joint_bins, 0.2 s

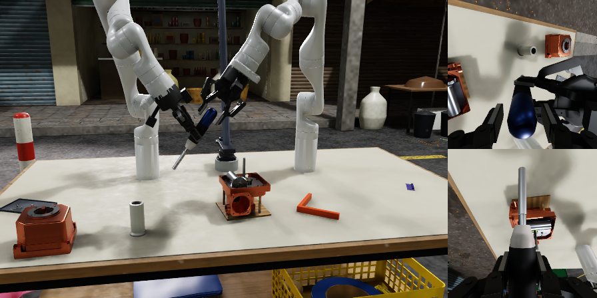R joints -28 25 -36 98 -24 61 -84, 478 -175 270, -1 57 -82, -100 1 2, 32. L joints 27 29 -11 77 -27 57 -24, 478 -124 324, 0 -57 -82, 0 -82 57, 50. Camera 1592 -265 513, -96 15 -25, 16 99 0

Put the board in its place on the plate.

128 128 128 128 128 128 128 0 121 120 128 125 128 141 129 150
